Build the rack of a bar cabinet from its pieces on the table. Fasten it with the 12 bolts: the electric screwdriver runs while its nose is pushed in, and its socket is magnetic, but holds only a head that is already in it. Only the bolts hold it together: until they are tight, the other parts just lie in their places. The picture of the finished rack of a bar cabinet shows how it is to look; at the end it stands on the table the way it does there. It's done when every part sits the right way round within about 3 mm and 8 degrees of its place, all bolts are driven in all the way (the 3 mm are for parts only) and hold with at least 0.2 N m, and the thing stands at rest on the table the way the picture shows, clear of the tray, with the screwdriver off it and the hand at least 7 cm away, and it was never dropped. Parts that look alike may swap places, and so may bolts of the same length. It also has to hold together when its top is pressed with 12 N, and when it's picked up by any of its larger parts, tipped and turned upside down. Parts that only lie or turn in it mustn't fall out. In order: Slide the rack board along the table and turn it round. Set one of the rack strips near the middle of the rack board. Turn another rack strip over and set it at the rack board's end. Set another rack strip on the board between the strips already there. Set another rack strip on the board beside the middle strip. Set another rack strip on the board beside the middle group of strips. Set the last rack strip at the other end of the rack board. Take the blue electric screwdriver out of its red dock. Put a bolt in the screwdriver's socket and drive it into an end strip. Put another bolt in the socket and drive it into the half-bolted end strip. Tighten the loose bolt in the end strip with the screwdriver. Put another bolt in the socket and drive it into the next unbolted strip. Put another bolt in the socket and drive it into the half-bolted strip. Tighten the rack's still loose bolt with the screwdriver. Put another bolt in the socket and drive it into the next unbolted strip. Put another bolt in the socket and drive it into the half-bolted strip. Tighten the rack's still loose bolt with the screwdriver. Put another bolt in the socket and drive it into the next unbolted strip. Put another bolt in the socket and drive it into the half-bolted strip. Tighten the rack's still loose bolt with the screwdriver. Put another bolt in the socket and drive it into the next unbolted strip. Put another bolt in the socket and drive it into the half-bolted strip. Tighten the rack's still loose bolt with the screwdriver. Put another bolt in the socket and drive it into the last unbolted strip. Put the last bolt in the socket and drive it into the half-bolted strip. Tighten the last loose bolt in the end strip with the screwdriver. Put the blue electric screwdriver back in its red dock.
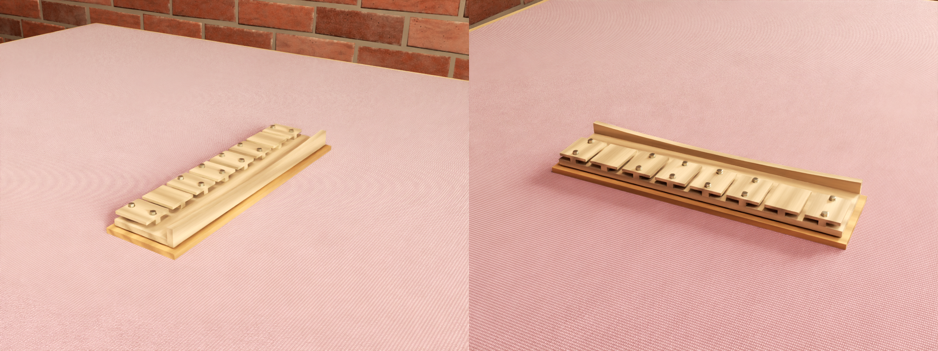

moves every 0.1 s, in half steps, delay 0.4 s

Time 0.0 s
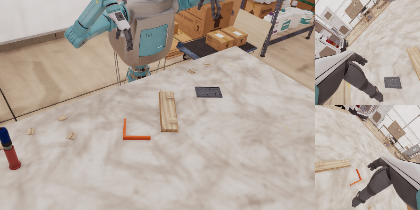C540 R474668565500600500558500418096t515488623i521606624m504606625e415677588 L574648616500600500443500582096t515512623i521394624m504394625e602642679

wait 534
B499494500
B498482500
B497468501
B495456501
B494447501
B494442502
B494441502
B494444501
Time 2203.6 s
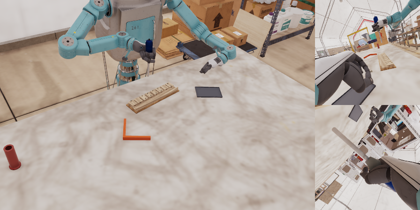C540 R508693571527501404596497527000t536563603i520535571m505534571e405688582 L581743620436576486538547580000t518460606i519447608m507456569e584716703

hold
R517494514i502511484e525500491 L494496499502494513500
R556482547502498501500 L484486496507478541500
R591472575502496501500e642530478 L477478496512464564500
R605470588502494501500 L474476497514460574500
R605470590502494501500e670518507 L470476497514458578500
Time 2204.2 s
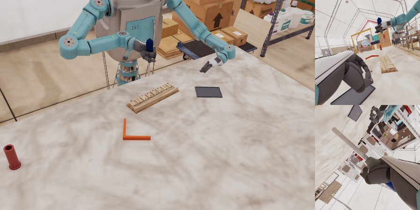C540 R508693571527501404596497527000t536563603i519535571m506534571e406688582 L581742620435574485535547581000t518460606i519447608m507456569e584717704

R604468592502496501500 L467476498514458578500
R601468590502496501500 L464482498514460574500
R592472578502494501500m500510487e624492544 L463494498511466568500
R577476563 L461504497507472561500
R564480554500496500500 L462508495506478551500
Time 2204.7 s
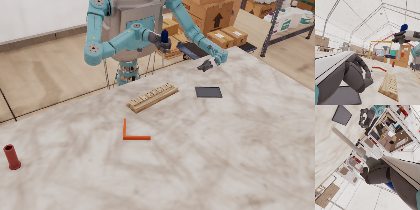C540 R530687589531502405595497531000t536563603i519535571m506534571e440694579 L574735618412534467483543589000t518460606i519447608m507456569e574727713

R553484545 L468506496504482539500
R537488532503496499500 L479504497503488527500
R521490516i503511485 L488502498502492517500
R508494507
hold
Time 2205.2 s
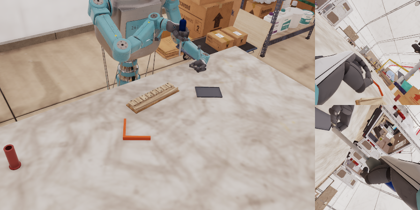C540 R552680608533501406594498533000t536563603i519535571m506534570e471693591 L565732616419486443441512580000t518460606i519447608m507456569e553737724

R500500500
hold
Ri502511485
hold
hold
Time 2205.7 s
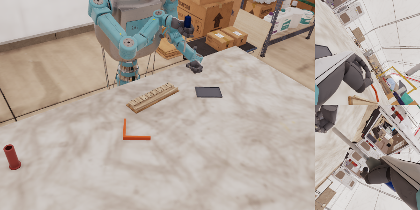C540 R558678613535502406594497535000t536563603i520535571m506534570e477692594 L562732616426476437435502576000t518460606i519447608m507456569e546738726

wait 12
Ri501511485
hold
hold
hold
hold
hold
Ri502511485
hold
hold
hold
hold
hold
hold
hold
hold
Ri503511485
hold
hold
hold
hold
hold
Ri502511485
hold
hold
hold
hold
Rm499510487
hold
hold
Rm500510487
hold
hold
hold
hold
hold
hold
hold
Rm501510487
hold
Ri501511485
hold
R502502497500502500500 L500500500500498500500
R507506492500504500500
R510512485502506501500i502511485 L498500499500494500500
R513518480502508501500 L499500502500492500500
R519526474502508501500e501502503 L499500502500490500500
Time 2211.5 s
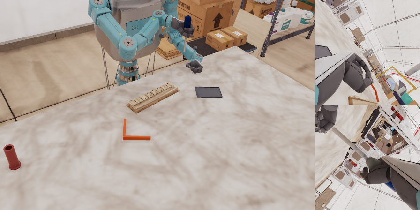C540 R558678613535502406594497535000t536563603i519535571m506534570e477693594 L562732616426476437435502576000t518460606i519447608m507456569e546738726

R522528473502510501500 L499500502500490500500e488500509
R519528474502510501500 L497500501500490500500
R515526481502508501500m500510488 L500500500500492500500
R510522487 L500500500500494500500
R507518492500502500500 Le500500504
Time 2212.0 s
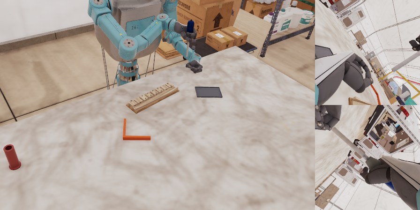C540 R562683608528502404596497528000t536563603i519535571m506534570e477694595 L562732616430476432430502571000t518460606i519447608m507456569e543739727

R503514495
R500510500502500501500 L500500500
R499506502
R499504502
R500502500
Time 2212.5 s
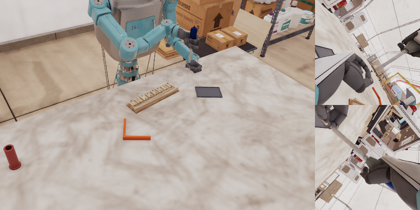C540 R565690603523501403597498523000t536563603i519535571m506534570e478696597 L562732616434476429426502568000t518460606i519447608m507456569e541739728

hold
hold
Ri503511485
hold
Rm499510488
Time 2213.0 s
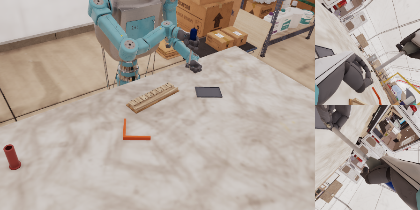C540 R565691603523501403597498523000t536563603i519535571m506534570e477696597 L562732616434476429426502568000t518460606i519447608m507456569e542739728

Ri502511485
hold
hold
hold
Rm500510488
hold
hold
hold
hold
Rm501510488
hold
hold
hold
hold
hold
hold
hold
hold
Rm500510488
hold
hold
hold
hold
hold
hold
hold
Rm499510488
hold
hold
hold
Ri501511485
hold
Rm500510488
Ri502511485
hold
Rm501510488
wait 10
Ri503511485
hold
hold
Ri502511485m500510488
hold
hold
hold
hold
hold
Rm499510488
hold
hold
hold
hold
Rm500510488
hold
hold
hold
hold
Rm501510488
L498498503500498500500
L495494504
L495492504
L498490503
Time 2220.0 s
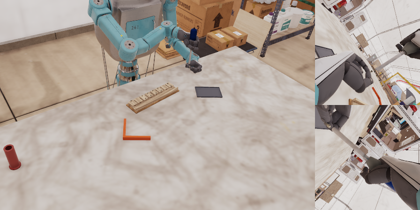C540 R565691603523501403597498523000t536563603i520536571m505534570e477696597 L562732616434476429426502568000t518460606i519447608m507456569e542739728

L498492503
Rm500510488 L499494502
hold
L500496500
Ri501511485
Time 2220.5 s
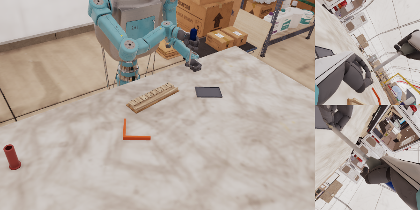C540 R565691603523501403597498523000t536563603i520536571m506534570e477696597 L561730616435476428426502567000t518460606i519447608m507456569e541739730

hold
L500498500
Ri502511485 L500496500
hold
L500498500
L500498500
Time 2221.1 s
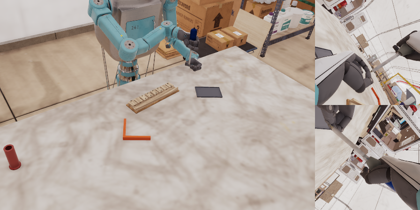C540 R565691603523501403597498523000t536563603i519536571m506534570e477696597 L561729617435476428426502567000t518460606i519447608m507456569e542738730

L500496500
Rm499510488 L500498500
L500502500
L500508500
Rm500510488 L499510502
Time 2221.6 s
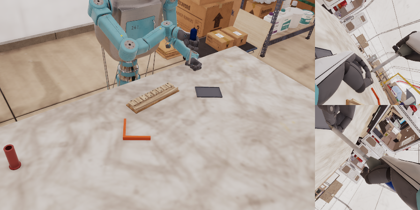C540 R565691603523502403597498523000t536563603i519536571m506534570e477696597 L561729617435476428426502567000t518460606i519447608m507456569e542738731

L499512502
L500512500
L503510495
L506506490
L505504491
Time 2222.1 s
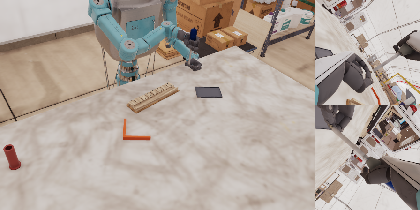C540 R565691603523502403597498523000t536563603i519536571m505534570e477697597 L561730617434476428426502567000t518460606i519447608m507456569e541738730

hold
Rm501510488
hold
hold
Ri503511485
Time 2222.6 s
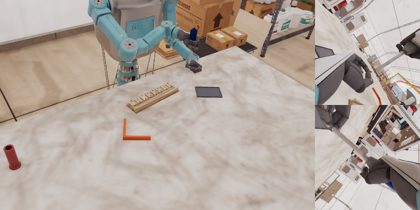C540 R565691603523502403597498523000t536563603i519536571m505534570e477697597 L562732615434476428426502567000t518460606i519447608m507456569e541739728

hold
hold
Ri502511485m500510488
hold
hold
hold
hold
hold
hold
hold
hold
hold
hold
Rm499510488
hold
hold
hold
Rm500510488
hold
hold
hold
Ri501511485
hold
hold
Ri502511485
Rm501510488
hold
hold
hold
hold
Rm500510488
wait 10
Ri503511485
hold
hold
hold
hold
Ri502511485
hold
hold
Rm499510488
hold
hold
Rm500510488
hold
hold
hold
hold
hold
hold
hold
Ri501511485
hold
hold
hold
Rm501510488
hold
Ri502511485
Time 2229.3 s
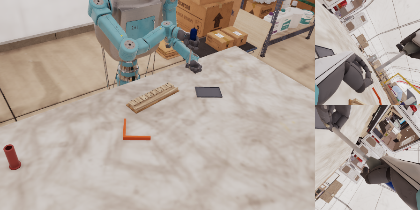C540 R565691603523501403597498523000t536563603i519536570m506534570e477696597 L562732615435476428426502567000t518460606i519447608m507456569e541739728

hold
hold
hold
Rm500510488
hold
hold
hold
hold
hold
Ri503511485
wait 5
L499498502
Ri502511486 L496494507500502500500
L495490509
L496486507500502500500
L496486503
Rm499510488
L500496500
L500496500
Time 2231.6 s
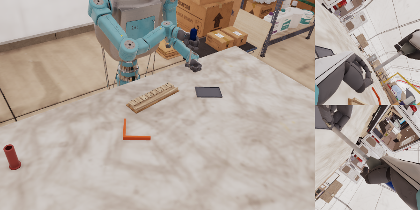C540 R565691603523501403597498523000t536563603i520536570m506534570e477696597 L561731616434476429426502568000t518460606i519447608m507456569e541739729

L500496500
Ri501511485 L500496500e508498502
Rm500510488 L500496500
L500496500
hold
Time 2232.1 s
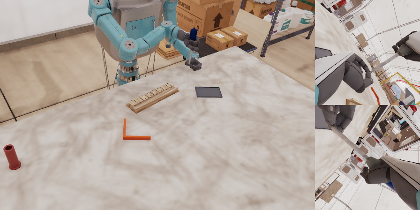C540 R565691603523501403597498523000t536563603i520536570m505534570e477696597 L561729617434476429427502568000t518460606i519447608m507456569e542738730

L500498500
hold
Ri502511485m501510488 L502498501
hold
L500500500
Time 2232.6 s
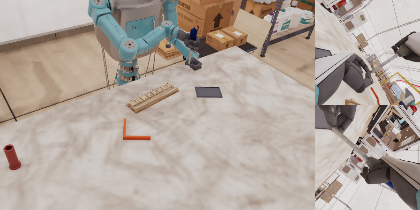C540 R565691603523502403597498523000t536563603i519536570m505534570e477696597 L561728617434476429427502568000t518460606i519447608m507456569e543738731

L500502500
L499506502
L499510502
Ri502511485 L498512499
L500512496
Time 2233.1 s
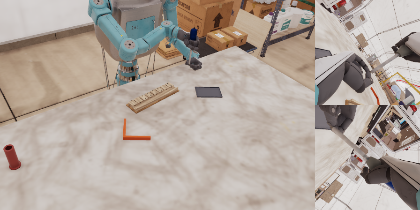C540 R565691603523502403597498523000t536563603i519536570m506534570e477696597 L561728617434476429427502568000t518460606i519447608m507456569e543738731

L504508493
L507504492
L504504493
hold
Rm500510488
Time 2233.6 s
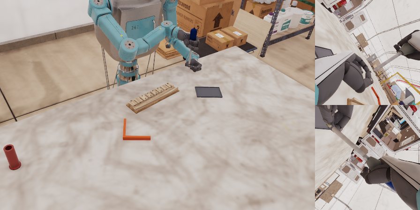C540 R565691603523502403597498523000t536563603i520536570m506534570e477696597 L561731616434476429427502568000t518460606i519447608m507456569e542738730

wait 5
Ri503511485
hold
Rm499510489
hold
hold
Ri502511485
hold
hold
Rm500510488
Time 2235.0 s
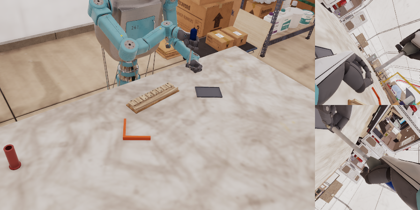C540 R565691603523501403597498523000t536563603i520536570m506534570e477696597 L562731615434476429427502568000t518460606i519447608m507456569e543739728

hold
hold
hold
hold
Rm501510488
hold
hold
hold
Ri501511485
hold
hold
hold
Rm500510489
hold
hold
Ri502511485
hold
hold
Rm499510488
hold
hold
hold
hold
hold
Rm500510488
hold
hold
Rm501510488
hold
Ri503511485
hold
hold
hold
hold
Rm500510489
Ri502511485
hold
hold
hold
hold
hold
Ri501511485
Rm499510489
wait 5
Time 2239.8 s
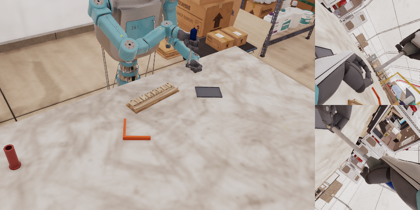C540 R565691603523501403597498523000t536563603i519536570m505535570e477696597 L562731615434476429427502568000t518460606i519447608m507456569e543739728

hold
Ri502511486m501510489
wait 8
Ri503511485
hold
hold
hold
Rm499510488
hold
Ri502511486
hold
hold
hold
Rm500510489
hold
hold
Ri501511486
hold
L498498503500502500500
L498494508
Rm501510489 L496492511500504500500
L496492507
L496490503
hold
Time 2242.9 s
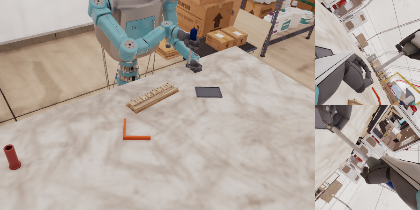C540 R565691603523501403597498523000t536563603i519536570m505535570e477696597 L562731615433476429427502568000t518460606i519447608m507456569e543738728

L499496502
Ri502511486 L500496500
L500496500
L500496500
hold
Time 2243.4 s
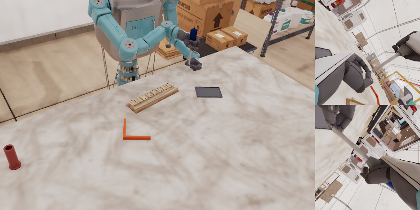C540 R565691603523501403597498523000t536563603i519536570m506535570e477696597 L561729617432476431428502570000t518460606i519447608m507456569e544738731

Rm500510488 L500496500
hold
L500496500
hold
hold
